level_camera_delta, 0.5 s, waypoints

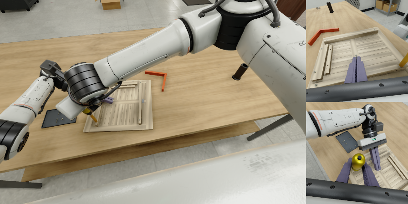R -256 383 255, -51 80 33, 55 0 84, 32. L -213 513 369, 82 57 -4, -5 0 -100, 2. Base. Head -12 55. Camera 541, 0 82 58, 100 0 0

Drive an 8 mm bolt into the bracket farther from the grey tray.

R500449500499501500468 L500500499500500501499
